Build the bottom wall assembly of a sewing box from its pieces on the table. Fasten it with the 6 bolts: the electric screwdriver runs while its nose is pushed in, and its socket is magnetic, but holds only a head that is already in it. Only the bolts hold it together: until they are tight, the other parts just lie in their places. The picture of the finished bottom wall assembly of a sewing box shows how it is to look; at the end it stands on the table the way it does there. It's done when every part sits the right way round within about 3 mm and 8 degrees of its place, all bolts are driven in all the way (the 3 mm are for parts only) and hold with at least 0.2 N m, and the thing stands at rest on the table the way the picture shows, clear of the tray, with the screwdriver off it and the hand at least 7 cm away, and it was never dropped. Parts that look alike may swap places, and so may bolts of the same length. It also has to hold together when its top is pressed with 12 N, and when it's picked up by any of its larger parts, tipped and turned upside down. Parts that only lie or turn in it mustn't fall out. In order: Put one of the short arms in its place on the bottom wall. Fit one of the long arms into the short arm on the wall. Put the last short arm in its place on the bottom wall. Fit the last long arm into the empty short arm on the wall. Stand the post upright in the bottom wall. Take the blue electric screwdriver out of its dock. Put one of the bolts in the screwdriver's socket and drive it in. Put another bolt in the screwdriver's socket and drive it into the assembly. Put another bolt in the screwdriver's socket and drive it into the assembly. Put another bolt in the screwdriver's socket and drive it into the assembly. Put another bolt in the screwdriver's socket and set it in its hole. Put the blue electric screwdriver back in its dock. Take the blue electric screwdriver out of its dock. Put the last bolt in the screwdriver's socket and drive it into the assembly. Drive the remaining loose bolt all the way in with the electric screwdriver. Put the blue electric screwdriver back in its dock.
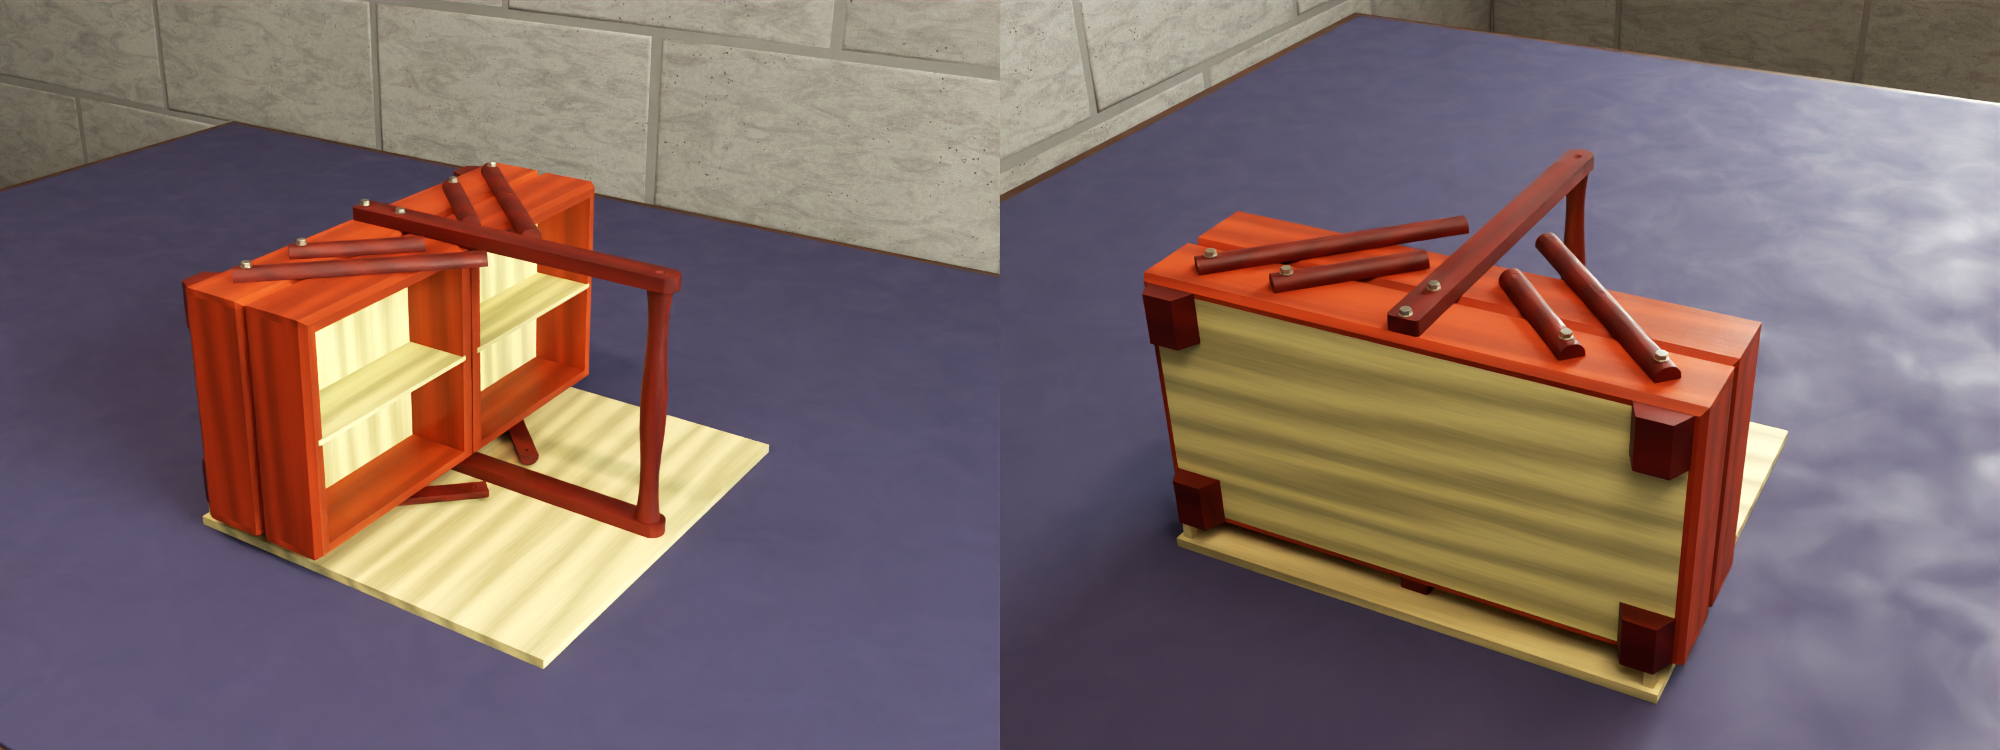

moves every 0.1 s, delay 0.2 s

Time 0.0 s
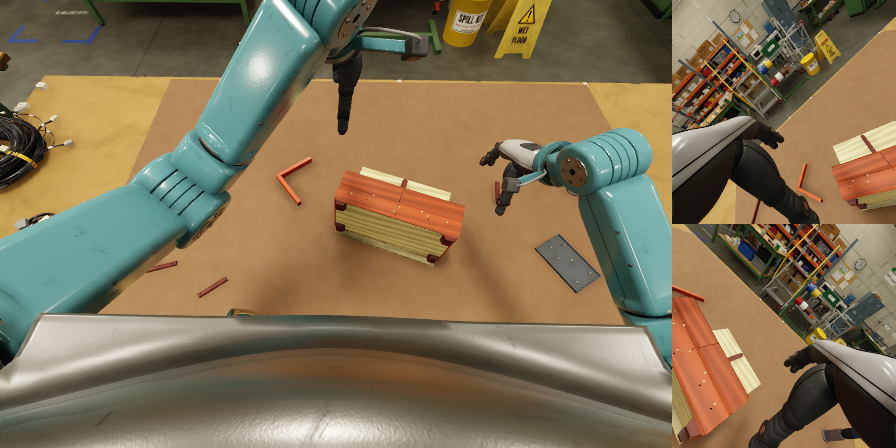C562 R577621338500600500501500600096t515488623i521606624m504606625e602596250 L501580350500600499498499400096t515512623i521394624m504394625e450578301

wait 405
Rm500498500
Ri498500500m500481499
Ri496500500m500456485
Ri495500500m501446462
Rm502460457
Ri498500500m502483470
Rm501496488
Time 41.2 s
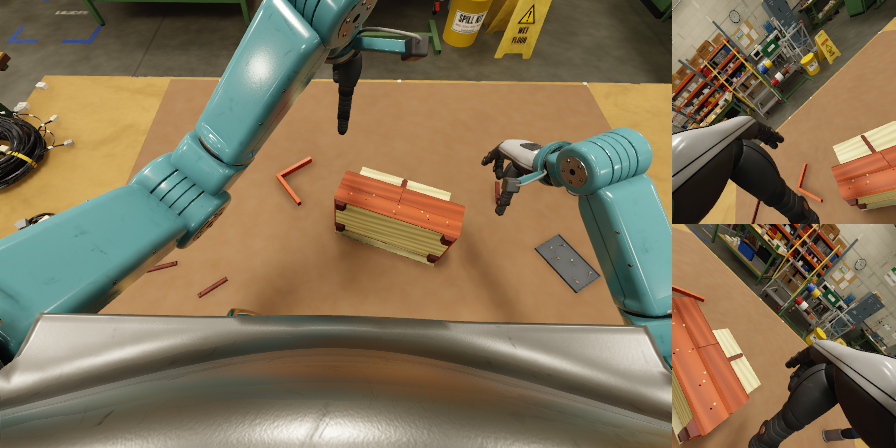C562 R577621338500600500501500600076t515488623i517605624m505552598e602596250 L501580350500600499498499400096t515512623i521394624m504394625e450578301

Rm500499494
Rm500500495
hold
hold
hold
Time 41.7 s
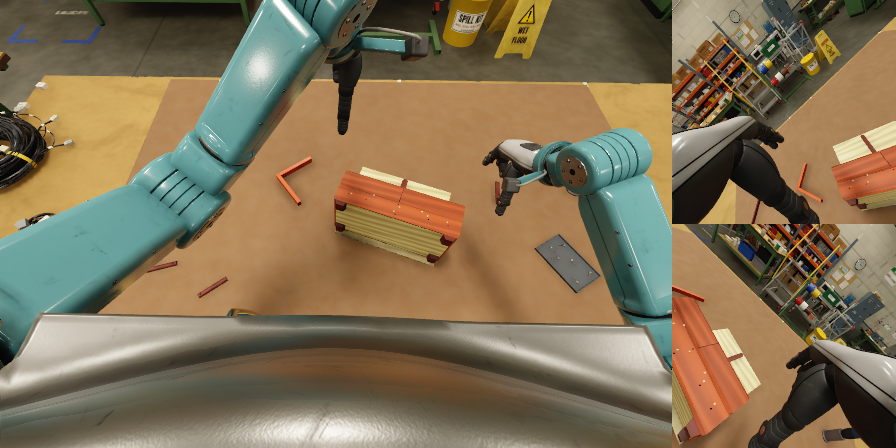C562 R577621338500600500501500600072t515488623i516605624m506544574e602596250 L501580350500600499498499400096t515512623i521394624m504394625e450578301

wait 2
L497502501499501500500
L490506503498503500500
L482511505496506500500
L473515506495510500500
L464518506494513500500
L456519505494515499500e457509493
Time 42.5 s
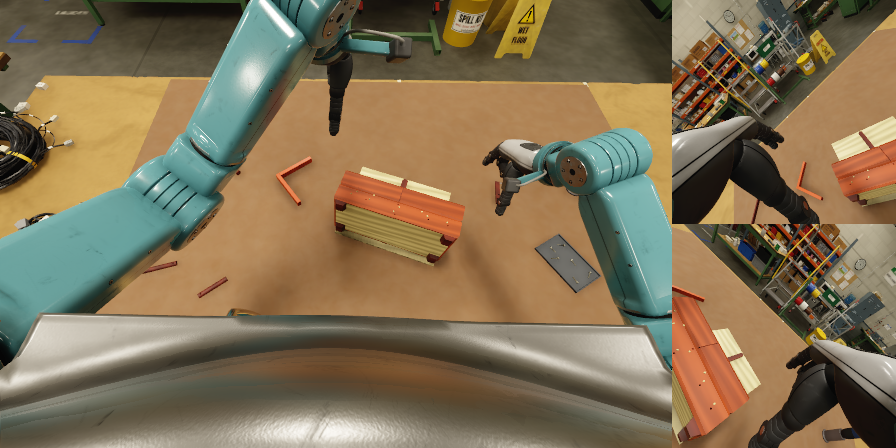C562 R577621338500600500501500600072t515488623i516605624m506544574e602596250 L496583351500600495492495400096t515512623i521394624m504394625e444581300

L450518504495517498500
L443515502498518497500e446506485
L439510499500519497500
L434504494501517496500e441500475
L428500487499511494500
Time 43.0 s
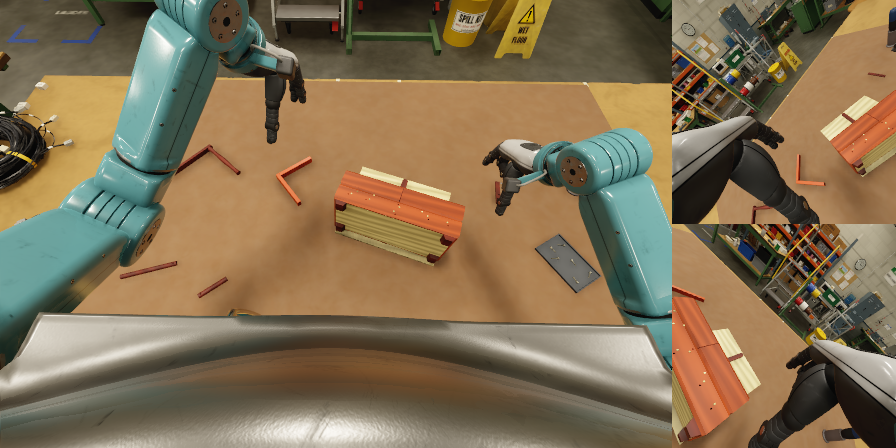C562 R577621338500600500501500600072t515488623i516605624m506544574e602596250 L474592353500599488466489407096t515512623i521394624m504394625e424584295

L424495479498505493500e441493464
L427488474498503493500e443487461
L434479472500503494500e449481462
L444473472502504496500e456477464
L455470472503505498500e463475468
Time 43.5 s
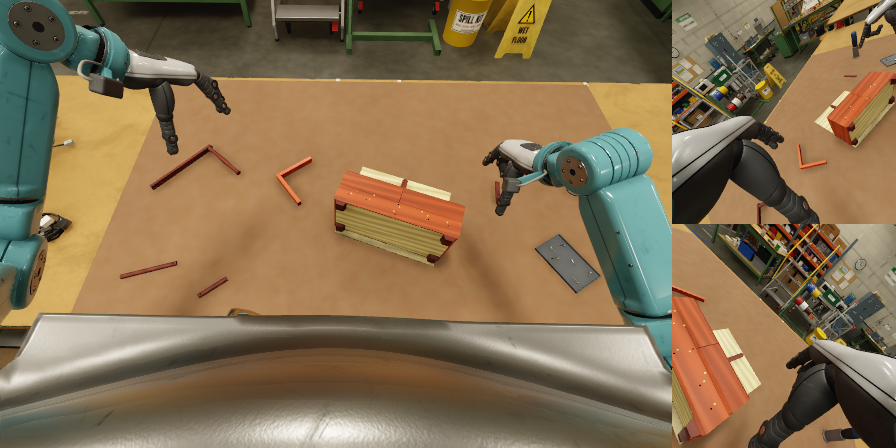C562 R577621338500600500501500600072t515488623i516605624m506544574e602596250 L437590345509599488448494415096t515512623i521394624m504394625e394582278

L465469474503505500500e469473473
L474470477503505500500e476474478
L481475480e482478482
L486482483498500500500
L491489488497499500500
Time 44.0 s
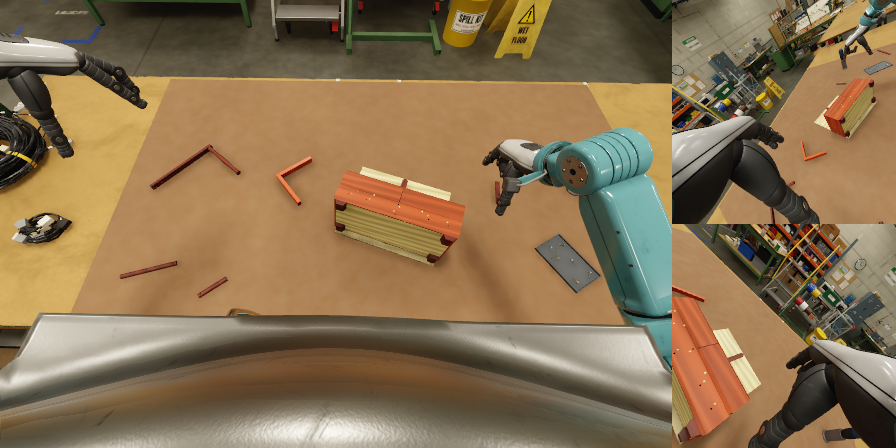C562 R577621338500600500501500600072t515488623i516605624m506544574e602596250 L414573330511599494440502420096t515512623i521394624m504394625e373567259

L495494494e496493496
hold
hold
hold
hold
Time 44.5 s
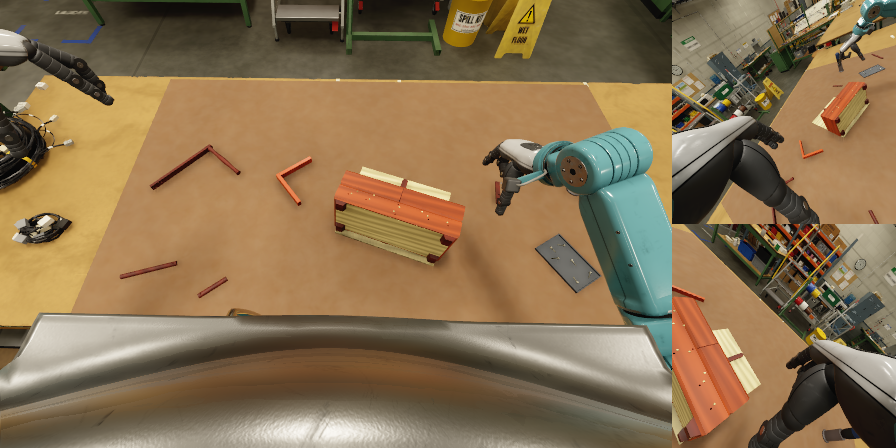C562 R577621338500600500501500600072t515488623i516605624m506544574e602596250 L410569325511599492441500419096t515512623i521394624m504394625e371564257

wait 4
B500503502
B500511508
B500523517
B500535525
B500546532
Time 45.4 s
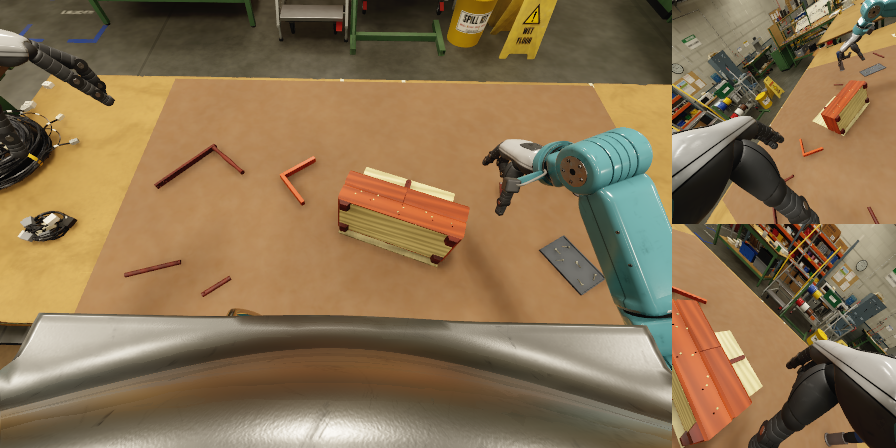C562 R577621339499600500501500600072t515488623i516605624m506544574e602596249 L410569325511599492441500419096t515512623i521394624m504394625e371564258

B500554539
L499501500 B499559543
B499562545
B499564546
B499562545
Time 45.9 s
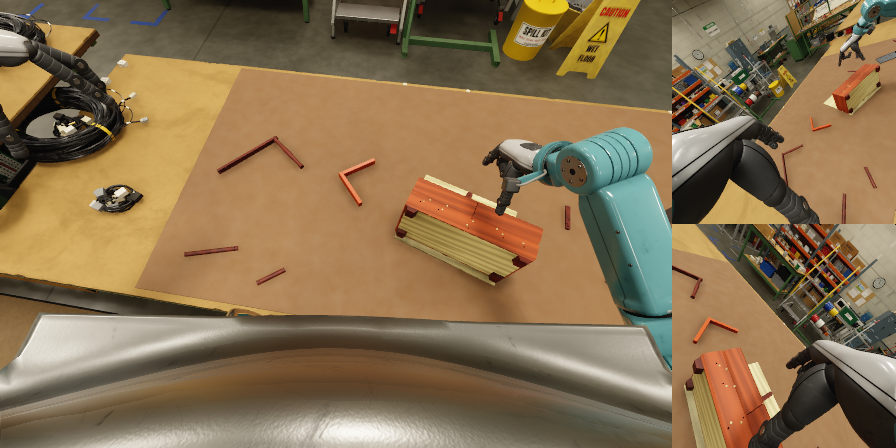C562 R577621338500600500501500600072t515488623i516606624m506544574e605596248 L410569325511599492441500419096t515512623i521394624m504394625e375564259

B498558542
B499552538
B499544532
B500534525
B500523517
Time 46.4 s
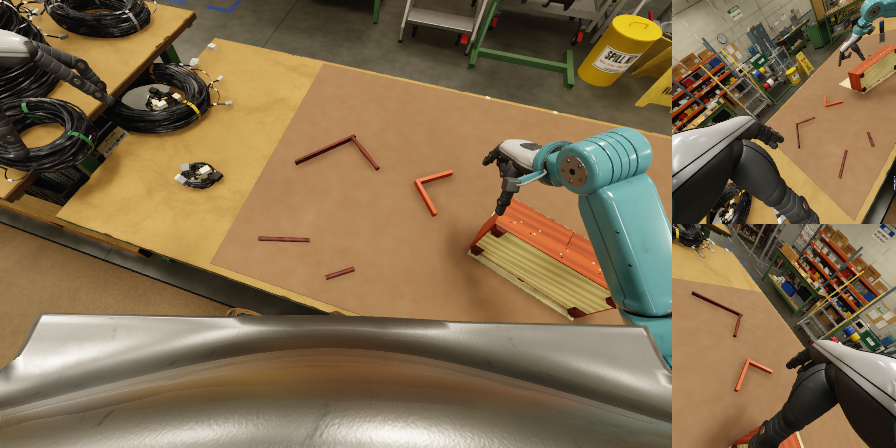C562 R578621338500600500501500600072t515488623i516606624m506544574e605596249 L410569326512599492441500419096t515512623i521394624m504394625e375564259

B500511508
hold
hold
hold
hold
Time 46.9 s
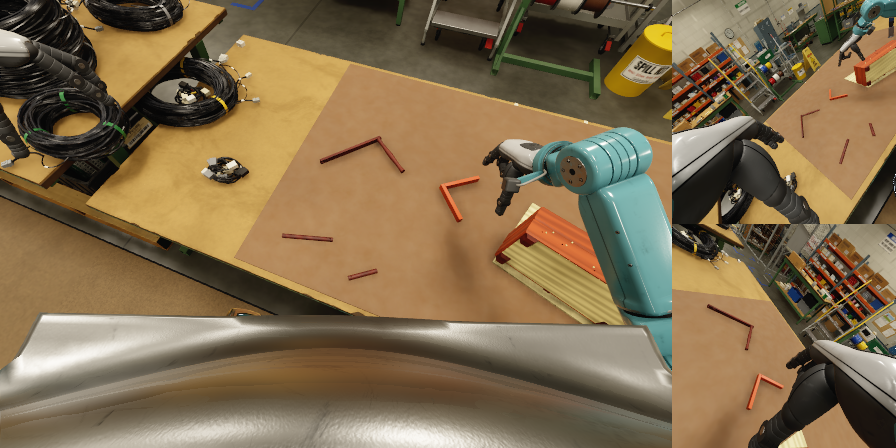C562 R577621339500600500501500600072t515488623i516606624m506544574e601596250 L410569326512599492441500419096t515512623i521394624m504394625e371564257

hold
hold
hold
hold
hold
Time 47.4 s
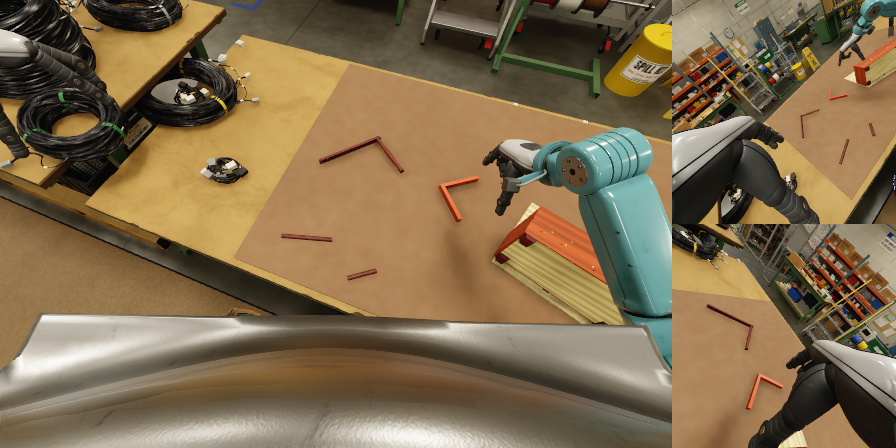C562 R577621338500600500501500600072t515488623i516606624m506544574e602596250 L410569326511599492441500419096t515512623i521394624m504394625e371564257

hold
hold
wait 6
R499501500t500503501i500498501
R493507499500499502500t500508501i500492501
R486516498500497505500t500511501i500488501
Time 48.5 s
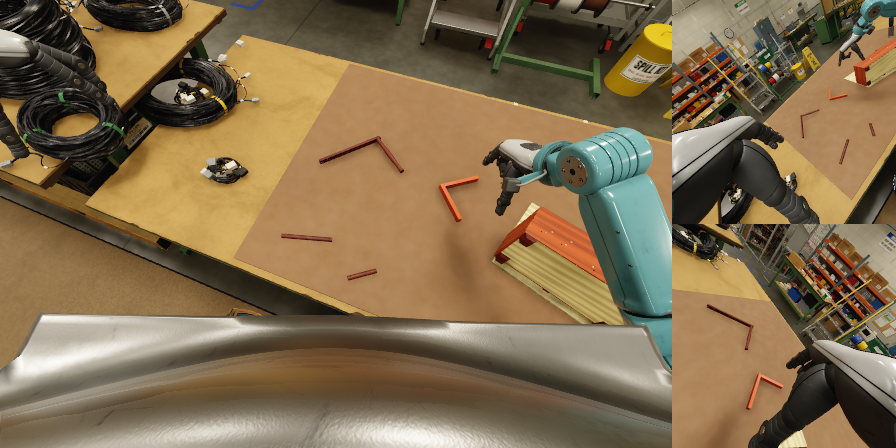C562 R577621338500600500501500600071t515488623i516605624m506544574e602596250 L410569326511599492441500419096t515512623i521394624m504394625e371564257

R476526496500495507500t500512500i500489500
R469533495499495509500t500510497i500493498
R464536495500495509500t500510491i500492490
R462538495500495508500t500512483i500488482
R462539496500495508500t501509486i501490485
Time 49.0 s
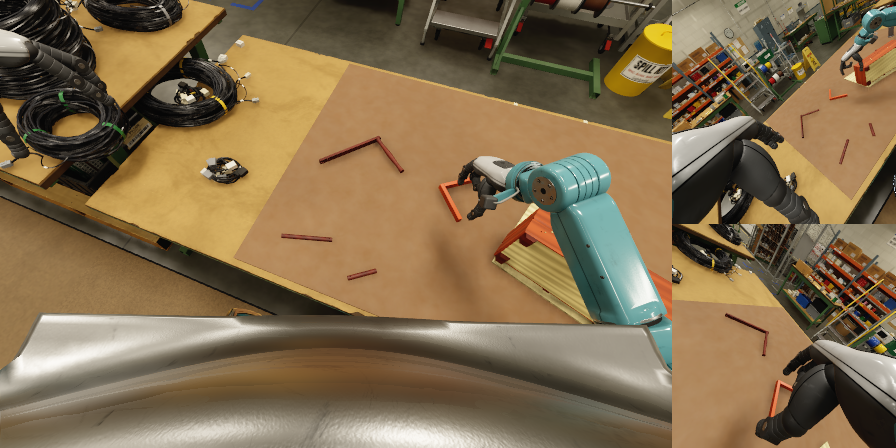C562 R564635336487599499494501600044t515507621i516587623m506544574e595601246 L410569326511599492441500419096t515512623i521394624m504394625e371564257

R463539497499496507500t501510491i501491492
R463538496499496507500t501511497i501490498
R462537496499496507500t501510499i501494500
R462537495500496507500t500502500i501495500
R462536496500496506500t500499500i501497500
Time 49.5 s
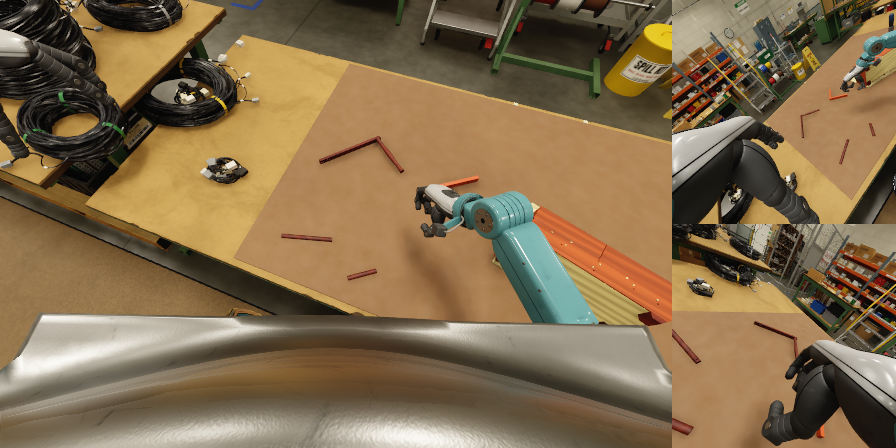C562 R543655334475597495485501599018t517524607i517570608m506544574e584606245 L410569326511599492441500419096t515512623i521394624m504394625e371564257

R462537496499496506500t500499500i500497500
R462537496499496507500t500503500
R464537496499496507500t500500499
R467534497499496507500t500504498i500496498m500500499e488499520
R475526498499497505500t500507498i501493497m500500497
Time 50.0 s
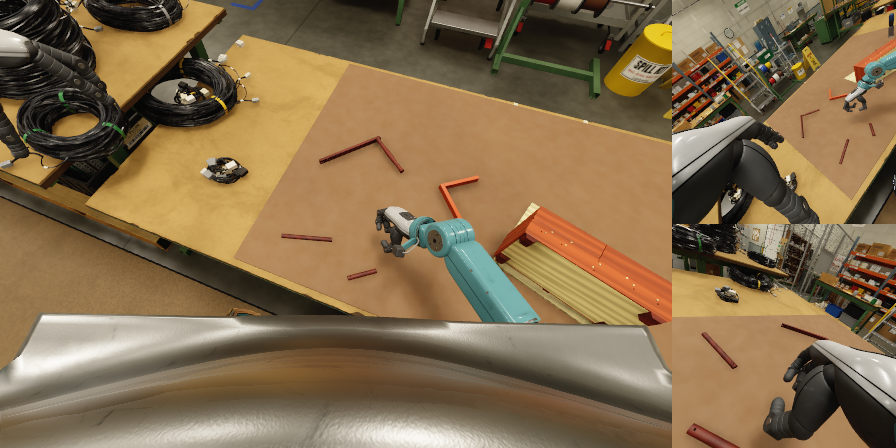C562 R523675332464593491478501598015t517525607i517567608m506543574e573608249 L410569326511599492441500419096t515512623i521394624m504394625e371564257

R485518499500499503500t501509497i502491496m500500497
R492509499t500500501i499503501m500500502
Rm500500502
Rm500500502
Rt500498501
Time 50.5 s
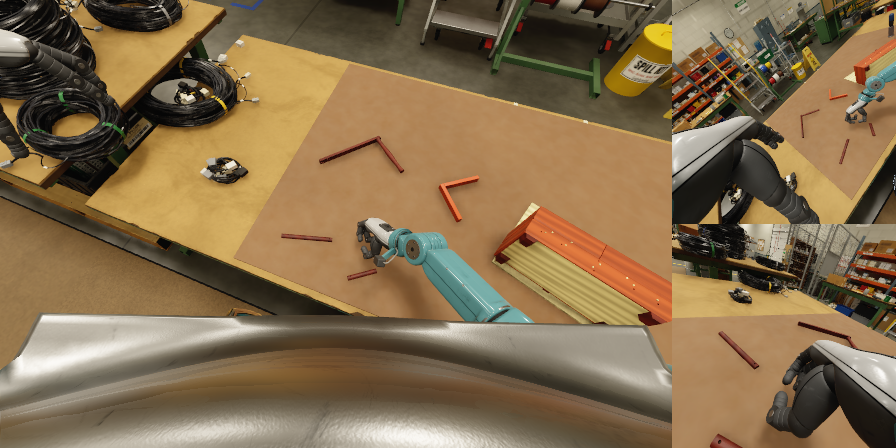C562 R515683331459591490475500597009t517529606i518564607m506543574e569608255 L410569326511599492441500419096t515512623i521394624m504394625e371564257

hold
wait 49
R500502498
R500506490500499501500
R501512480
R501519470499499500500
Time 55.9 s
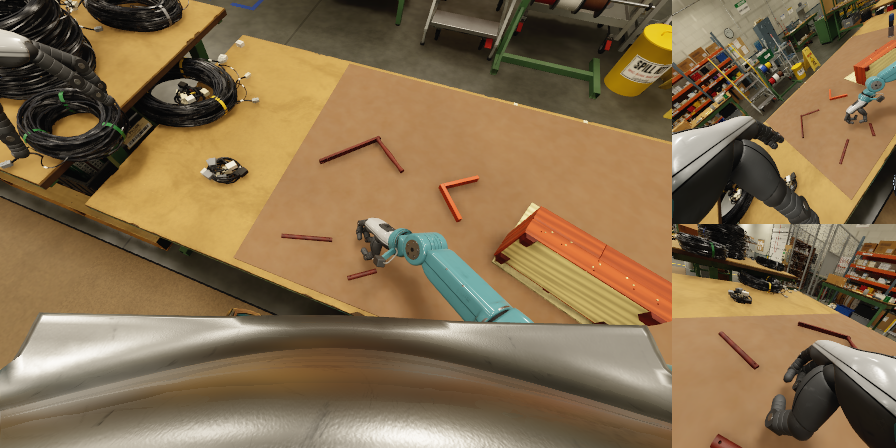C562 R515683331459591490475500597012t517528607i517566607m506543574e569608254 L410569326511599492441500419096t515512623i521394624m504394625e371564257

R501522468500499500500
R502520473500499500500
R502517482500499500500
R500515492
R500512498
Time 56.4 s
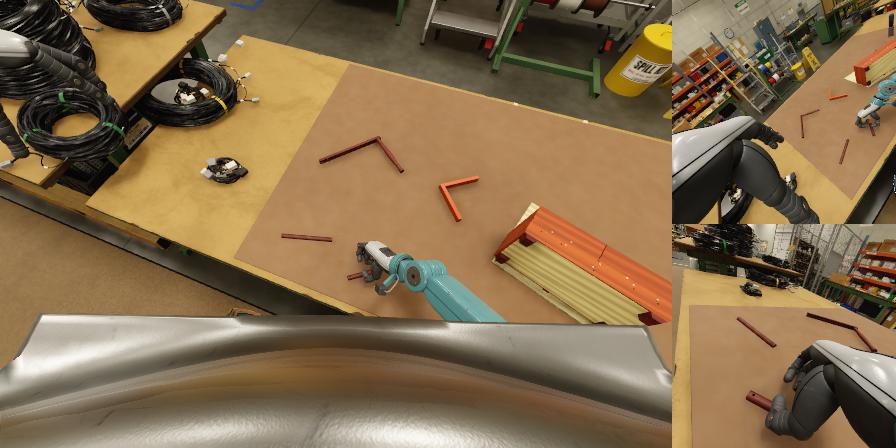C562 R516692317459590489474500596012t517528607i517566607m506543574e572609248 L410569326511599492441500419096t515512623i521394624m504394625e371564257

R500506500
R500502500
hold
hold
hold
